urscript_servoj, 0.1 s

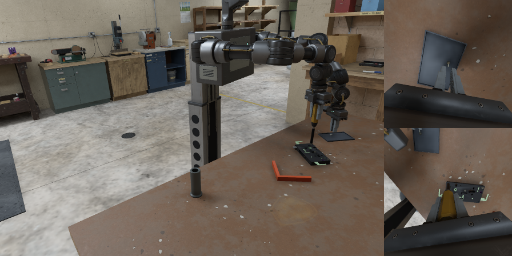R joints 91 2 -98 73 -82 3 99, 564 -30 173, 1 3 -100, 88 -47 0, 28. L joints 91 7 -137 65 -46 19 -157, 616 184 36, 0 0 -100, -74 67 0, 12. Torso joints 753. Base. Camera 857 -1283 624, -60 70 -39, 77 63 -5
servoj([1.5967, 0.0360, -1.7020, 1.2693, -1.4254, 0.0587, 1.7273]) # right
rq_move(190) # right
servoj([1.5859, 0.1308, -2.3997, 1.1362, -0.7984, 0.3273, -2.7402]) # left
rq_move(227) # left
set_torso([0.753])
set_base([0.000, 0.000, 0.0000])

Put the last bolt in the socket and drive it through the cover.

servoj([1.5979, 0.0365, -1.7010, 1.2713, -1.4266, 0.0590, 1.7287]) # right
rq_move(255) # right
servoj([1.5569, 0.1170, -2.4103, 1.0997, -0.7836, 0.3304, -2.7550]) # left
set_base([0.000, 0.000, 0.0002])
